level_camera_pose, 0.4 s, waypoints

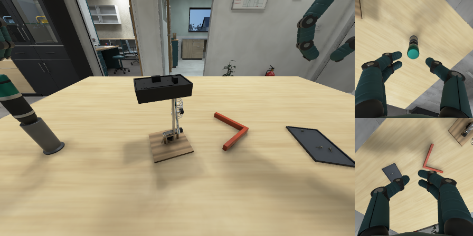R 257 22 235, 0 100 0, -85 0 53, 18, tips 0 -18 145, 12 17 147, -12 17 146. L -368 23 239, 0 100 0, -87 -1 -50, 49, tips 0 34 146, 12 -33 147, -12 -33 147. Base. Head 0 35. Camera 278, 0 57 82, 100 0 0
R564505309500600500415500553018t500500500i500500500m500500500 L408506310500600500413499450049t500500500i500500500m500500500 B500500500 E500500

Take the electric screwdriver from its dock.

Rt500499501m500499500 L408536310500600498413499450050i500499500
